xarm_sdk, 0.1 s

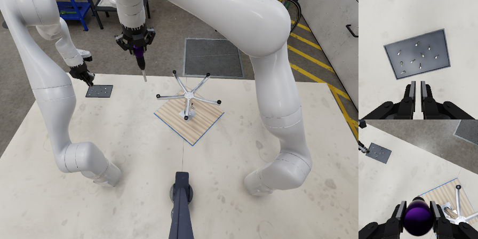R 446 189 1165, 31 15 -94, 43 -90 0, 37. L 530 540 871, 0 0 -100, -22 -98 0, 8. Camera -93 4 1570, 51 3 -86, 6 -100 0
right.set_servo_cartesian([445.6, 188.8, 1164.6, -179.8, -19.8, 25.4])
right.set_gripper_position(364)
left.set_servo_cartesian([530.4, 540.2, 870.9, -180.0, 0.0, -12.8])
left.set_gripper_position(76)

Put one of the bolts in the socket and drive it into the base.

right.set_servo_cartesian([445.4, 188.6, 1165.4, -179.8, -19.8, 25.4])
right.set_gripper_position(267)
left.set_servo_cartesian([530.3, 540.1, 870.9, -180.0, 0.0, -12.3])
left.set_gripper_position(88)
